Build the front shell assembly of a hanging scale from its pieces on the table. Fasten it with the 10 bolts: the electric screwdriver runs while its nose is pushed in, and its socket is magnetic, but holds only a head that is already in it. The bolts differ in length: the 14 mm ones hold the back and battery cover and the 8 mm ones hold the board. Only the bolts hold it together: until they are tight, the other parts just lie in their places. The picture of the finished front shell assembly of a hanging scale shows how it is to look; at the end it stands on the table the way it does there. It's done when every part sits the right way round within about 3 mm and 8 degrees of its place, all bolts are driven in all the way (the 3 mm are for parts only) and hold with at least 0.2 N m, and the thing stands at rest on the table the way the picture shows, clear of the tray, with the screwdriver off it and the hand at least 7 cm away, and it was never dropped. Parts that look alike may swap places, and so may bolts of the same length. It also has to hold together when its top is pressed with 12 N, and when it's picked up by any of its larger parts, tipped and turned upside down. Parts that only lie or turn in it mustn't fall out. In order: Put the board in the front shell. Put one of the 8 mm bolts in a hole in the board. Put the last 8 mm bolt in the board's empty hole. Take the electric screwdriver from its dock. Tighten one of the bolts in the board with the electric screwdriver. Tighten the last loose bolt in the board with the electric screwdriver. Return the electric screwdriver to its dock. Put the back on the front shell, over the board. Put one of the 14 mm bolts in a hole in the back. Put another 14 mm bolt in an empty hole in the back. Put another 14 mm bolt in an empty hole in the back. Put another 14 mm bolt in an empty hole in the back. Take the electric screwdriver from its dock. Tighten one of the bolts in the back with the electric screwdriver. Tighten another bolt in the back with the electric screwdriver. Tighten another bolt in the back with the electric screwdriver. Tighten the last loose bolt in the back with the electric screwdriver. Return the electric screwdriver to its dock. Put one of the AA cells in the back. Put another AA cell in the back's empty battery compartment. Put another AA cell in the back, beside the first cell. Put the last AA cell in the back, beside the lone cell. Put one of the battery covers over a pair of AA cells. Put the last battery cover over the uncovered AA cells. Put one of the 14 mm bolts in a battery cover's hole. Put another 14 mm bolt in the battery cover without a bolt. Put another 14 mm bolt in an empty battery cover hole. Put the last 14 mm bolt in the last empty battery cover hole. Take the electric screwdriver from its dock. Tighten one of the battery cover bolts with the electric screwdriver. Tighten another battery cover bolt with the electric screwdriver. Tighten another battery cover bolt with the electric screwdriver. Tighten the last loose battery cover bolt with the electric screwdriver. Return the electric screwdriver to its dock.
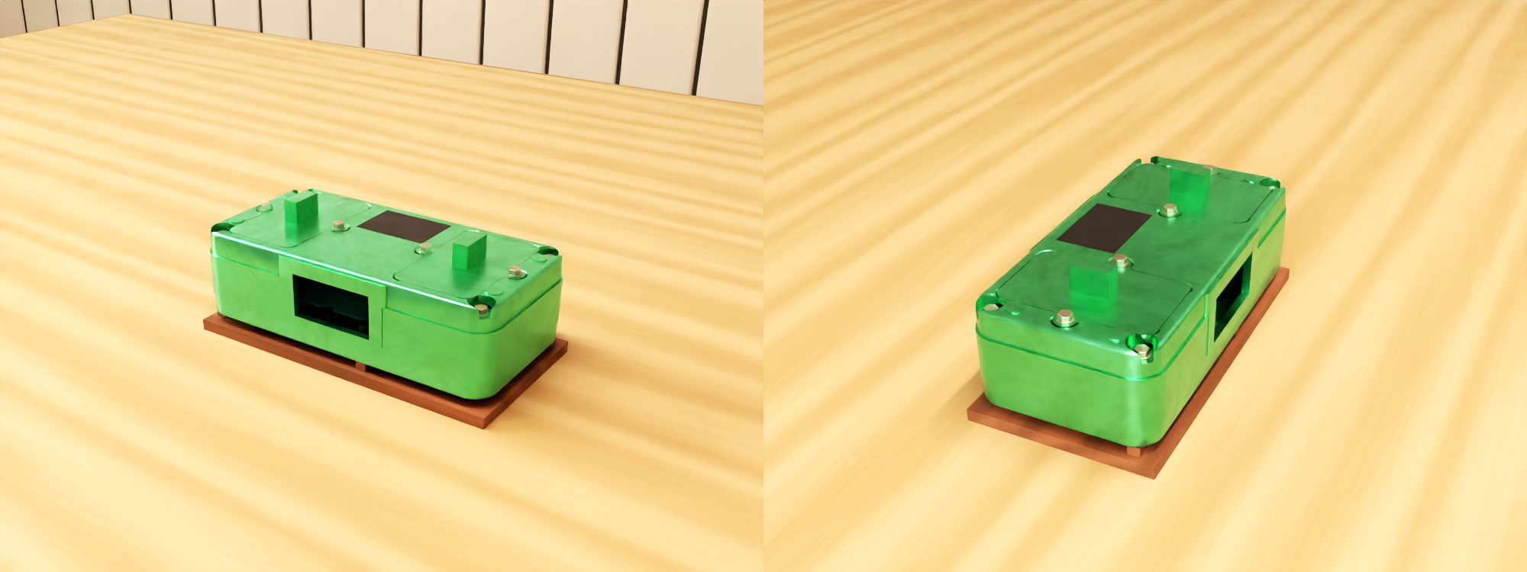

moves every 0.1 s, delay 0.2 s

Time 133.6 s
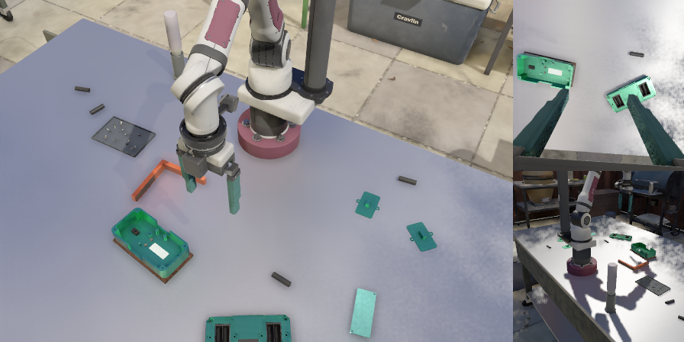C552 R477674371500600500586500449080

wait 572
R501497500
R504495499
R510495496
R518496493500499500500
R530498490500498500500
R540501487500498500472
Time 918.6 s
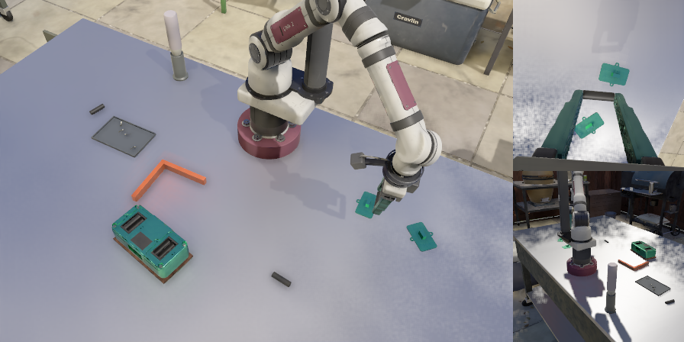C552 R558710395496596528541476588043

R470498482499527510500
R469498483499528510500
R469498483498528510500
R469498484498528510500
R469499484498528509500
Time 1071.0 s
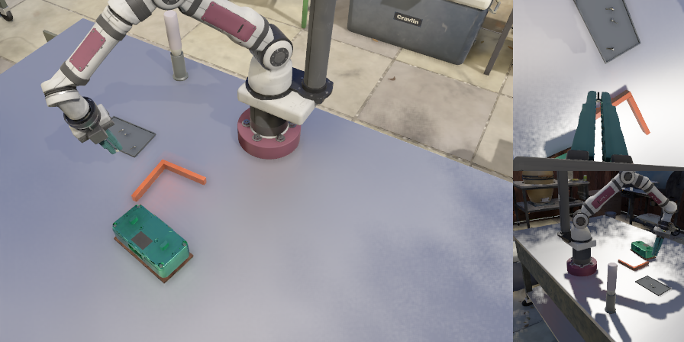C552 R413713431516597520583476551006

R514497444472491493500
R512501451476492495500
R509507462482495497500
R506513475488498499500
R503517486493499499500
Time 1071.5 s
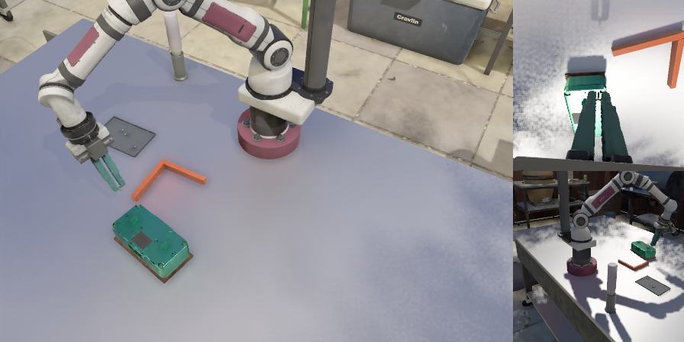C552 R421712403528594480570494571006

R502516494
R501513498498500500500
R500509500
R500504500
hold
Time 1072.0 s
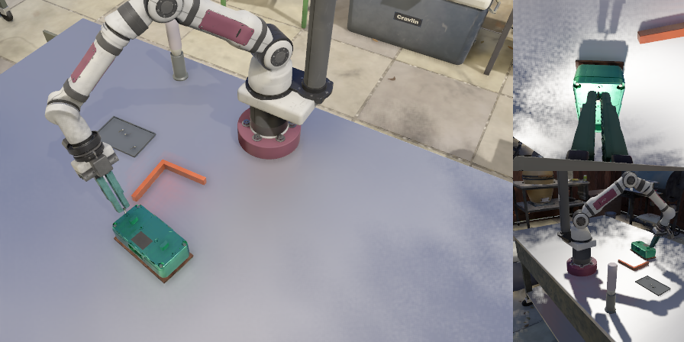C552 R422720397529591472569500572006

hold
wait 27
R500502500
R500503500
R500502500
R500502500
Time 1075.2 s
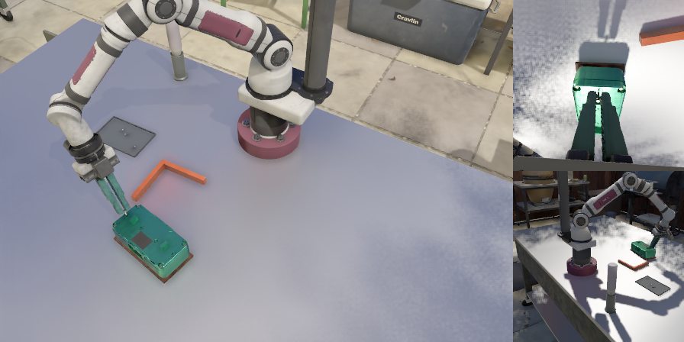C552 R422721397529591472569500572006

R500502500
R500502500
hold
hold
hold
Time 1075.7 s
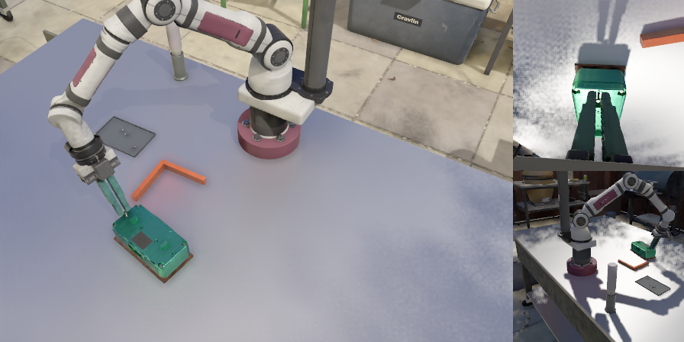C552 R422722397529591472569500572006

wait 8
R500501500
R501503500
R501503500
R500503500
hold
R500501500
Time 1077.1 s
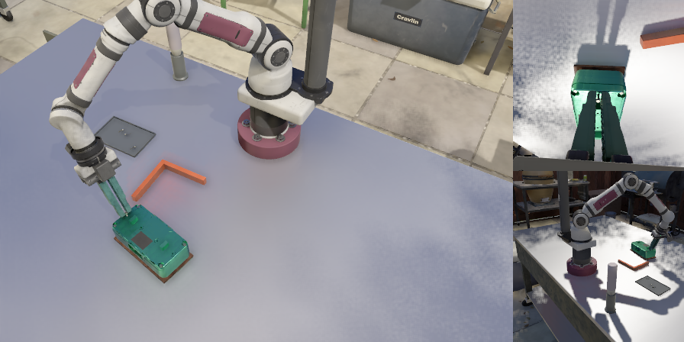C552 R422723397529591472569500572006

R500501500
hold
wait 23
R500500500500500500504
hold
hold
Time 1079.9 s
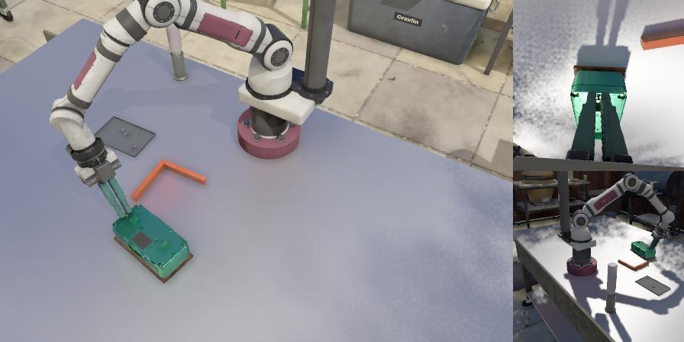C552 R422724397529591472569500572006

hold
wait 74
R500499500
R500496500
R500492500
R500485501501501500500
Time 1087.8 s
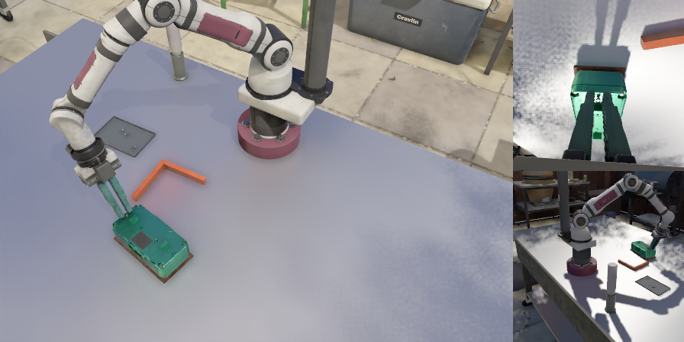C552 R422723397529591472569500572010

R499481506502503499500
R496482518504509499500
R493486529508516498497
R492493536511522498500
R491500540512525497500
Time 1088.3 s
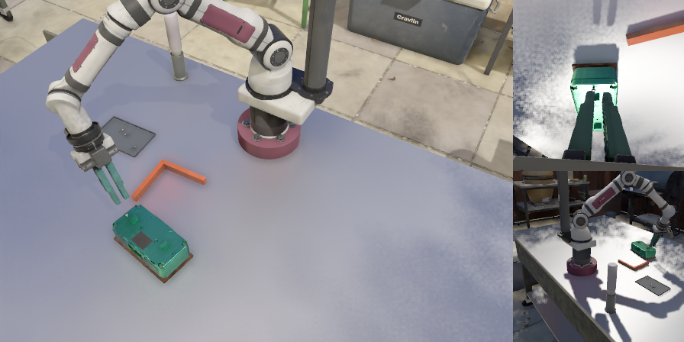C552 R421714404526593473579495562010

R490504541512527498497
R490506540512527498500
R491507540512527499500
R491507541511528500500
R490507541511528500500
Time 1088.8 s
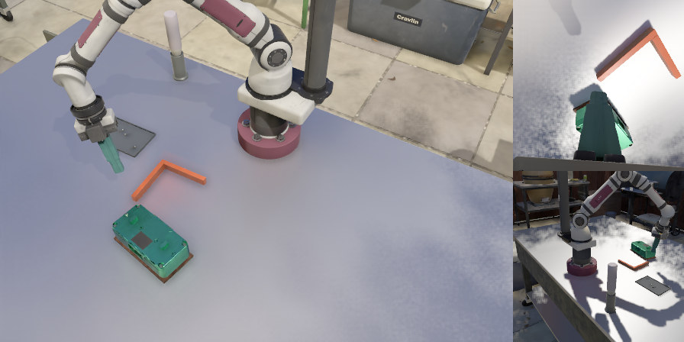C552 R415716426519596481598484514000

R490506540510528501500
R490506540510528502500
R491507541509528502500
R491507540508528502500
R490507540508529503500
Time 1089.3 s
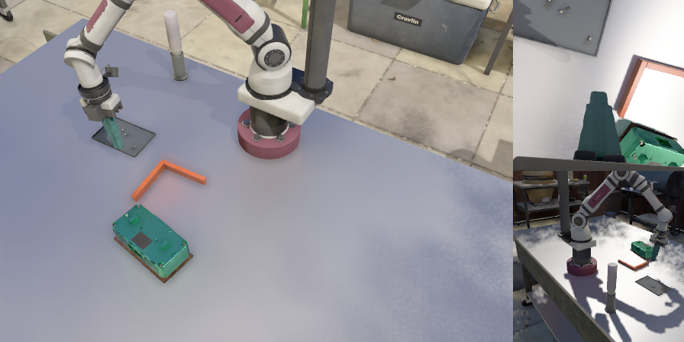C552 R410719448509599490591488461000

R491509539508528503500
R492510535506525503500
R493512529505519503500
R495513522504513502500
R496513514502507502500
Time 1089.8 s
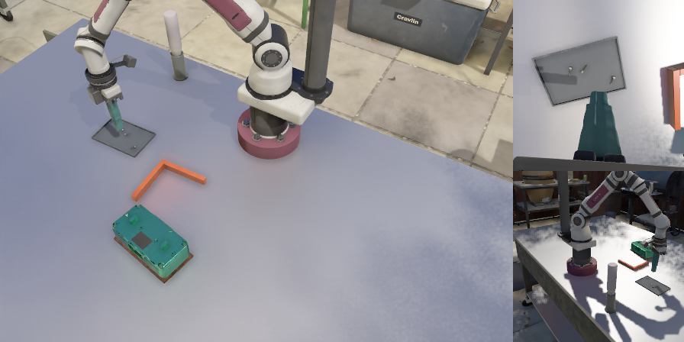C552 R406724467502600498563497423000

R498512508501503501500
R500510504
R499506502501501501500
R500503501
R500501500500500500500
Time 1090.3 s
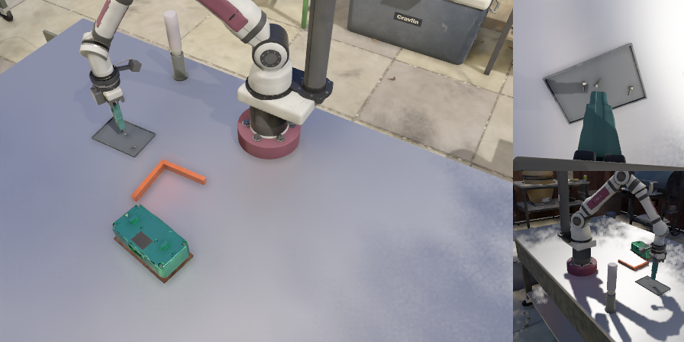C552 R404730471500600500558500418000

hold
hold
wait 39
R501501501
R503504503
R505508505
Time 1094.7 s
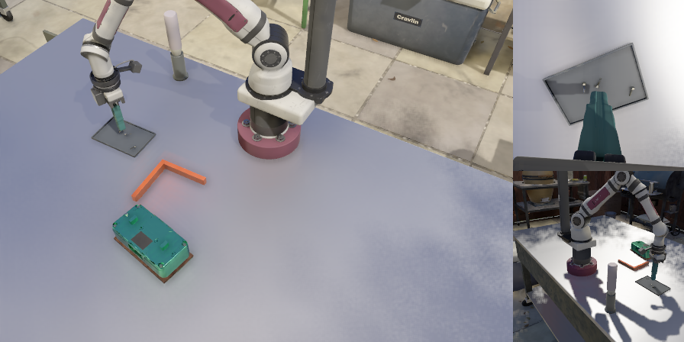C552 R405730471500600500558500418000

R507510506500501500500
R507509506
R505506504
R502505502
R500505501
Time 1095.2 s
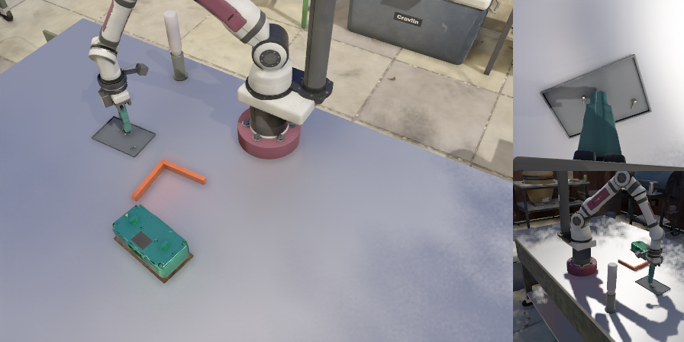C552 R408734474500600500557500418000

R500504500
R499504500
R498503499
R497501498
R496500497
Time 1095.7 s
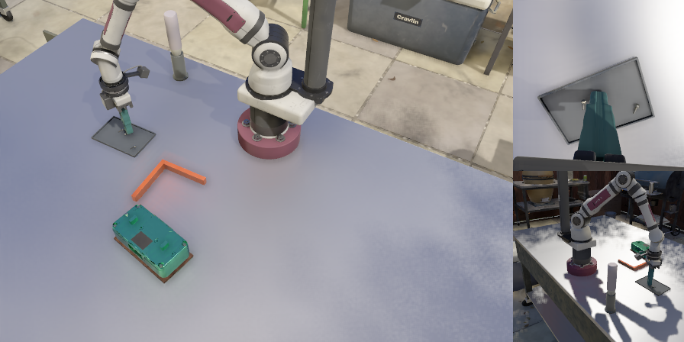C552 R407737474500600500557500418000

R495500497
R495500496
R495500496
R495500496
R495500497
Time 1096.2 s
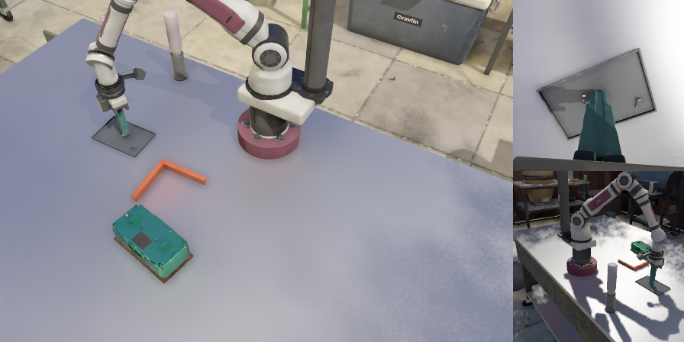C552 R405737472500600500557500418000

R494500497
R494500496
R495500496
R496500497
R496498498
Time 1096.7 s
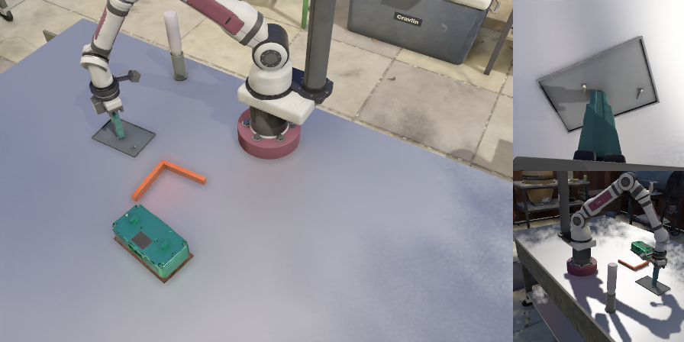C552 R402737470500600500557500418000

R498494499
R498491498
R496490497
R494489495
R493489495
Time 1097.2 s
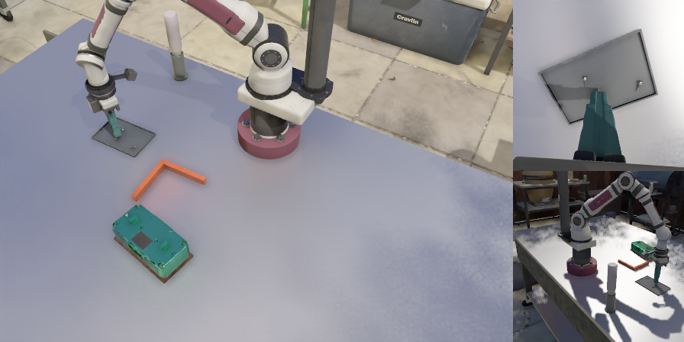C552 R400733469500600500557500418000

R495492496
R497496498
hold
hold
hold
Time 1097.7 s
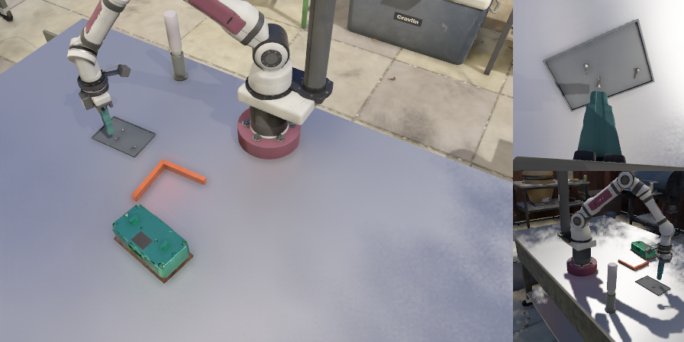C552 R398730468500600500557500418000

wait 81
R500500500500500500510
R500499501
R501497502
R502496506
R503496510500499500500
R504497513
R504499514500499500500
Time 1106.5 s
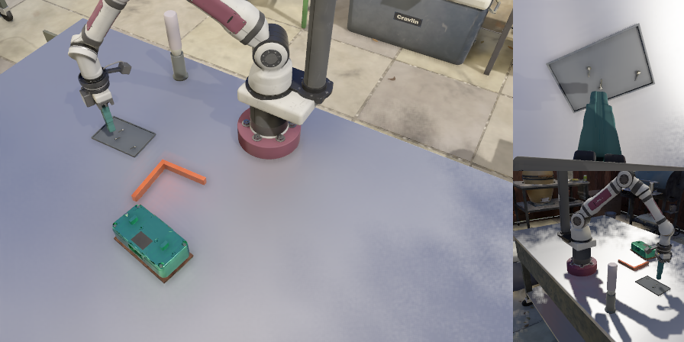C552 R399729470500600500557500418000

R503502512
R502504508501499500500
R501503504
hold
hold
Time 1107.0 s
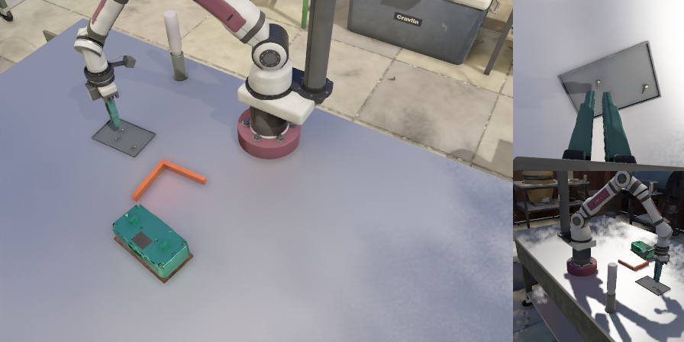C552 R400729475500600500559500419010

R500500500
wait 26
R501502501
R502506502
R504510502
R505512503
R505511503
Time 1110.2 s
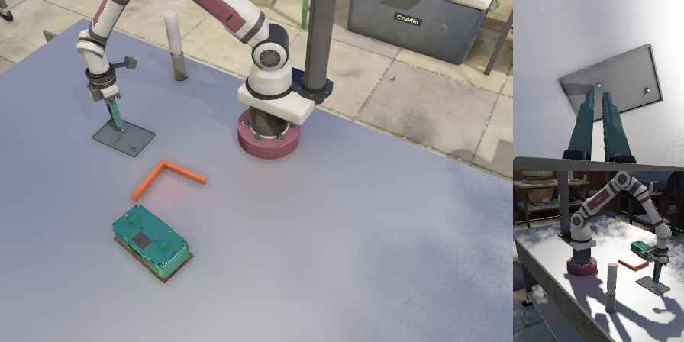C552 R401732476500600500559500419010

R504509503500499500500
R503507502
R502506501
R501504501
R500503501
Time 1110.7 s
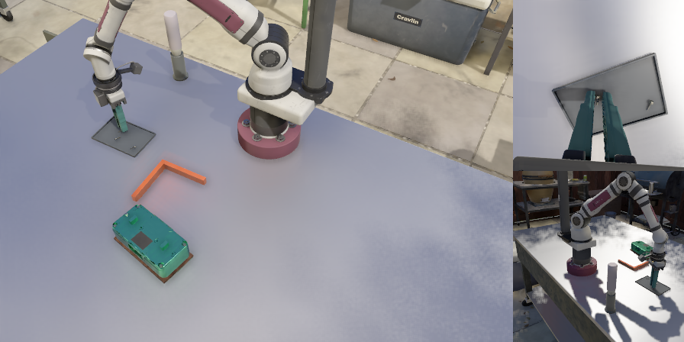C552 R403737477500600500559500420010

R500503500
hold
R500502500
R500502500
R500502500
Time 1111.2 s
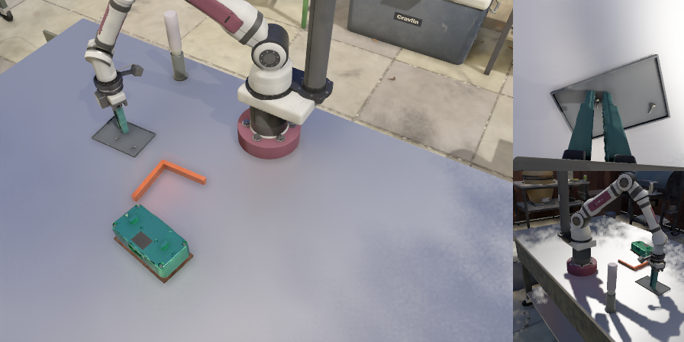C552 R403738477500600500559500420010

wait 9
R500501500500500500497
R500501500500500500497
R500501500500500500497
R500502500500500500497
hold
hold
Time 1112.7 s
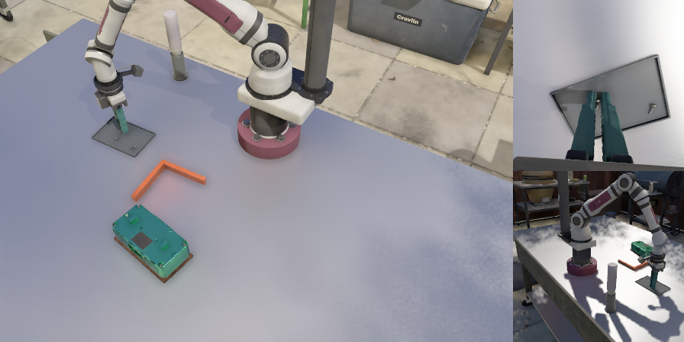C552 R403738477500600500559500420006

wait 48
R500499500
R500496500
R500490500500501500500
R500483499499502500500
R502475495496506500500
R504468489492512500500
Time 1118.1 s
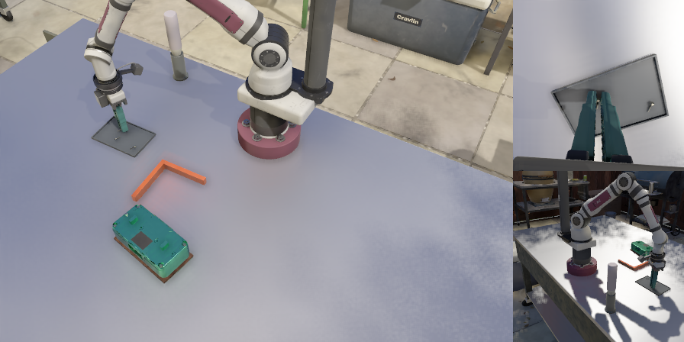C552 R403735477500600500559500419006

R507469481488518499500
R510474473486522498500
R512480468484524496500
R514485465483524495500
R515488463483524494500
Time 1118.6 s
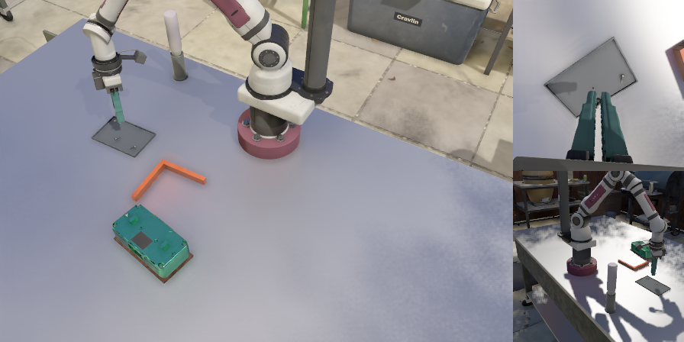C552 R407720468498598482532484407006

R515491462483523492500
R515493462483523490500
R515494461483522490500
R515496461482521489500
R515496462482521487500
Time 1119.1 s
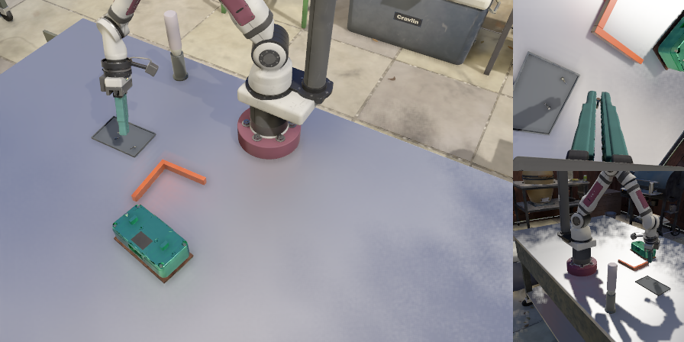C552 R415715448497589455487455412006

R516496461482520486500
R516496461482519485500
R516496462483518484500
R516497462483517483500
R515497462482516482500
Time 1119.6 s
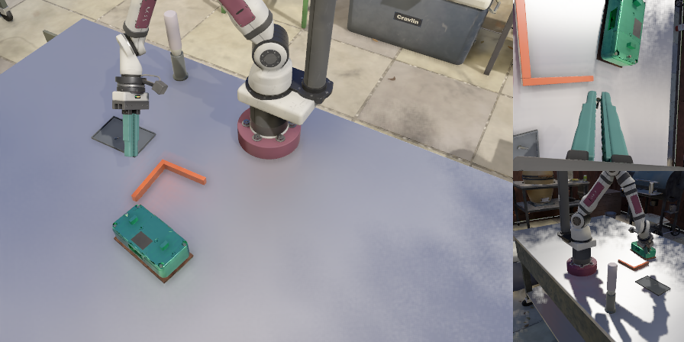C552 R423713427495572431445440442006

R515496462482515481500
R515497462482514481500
R515497461482513480500
R515497461482512479500
R515497462482510478500
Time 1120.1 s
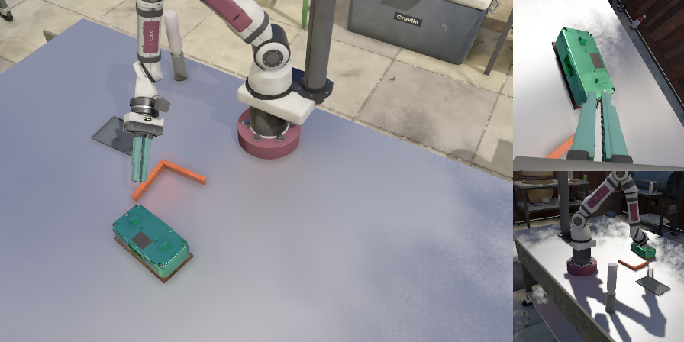C552 R432711406494549413414453479006

R516498463482508478500
R516500463482507479500
R513505468485506482500
R510510475489504486500
R508513483493502491500
